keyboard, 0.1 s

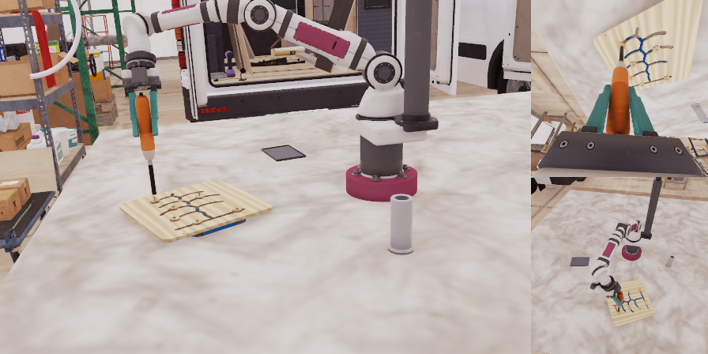R -284 246 1144, 3 91 -41, 100 1 10, 31. Camera 443, -2 31 95, 100 6 0

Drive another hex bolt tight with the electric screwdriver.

> f1 x31
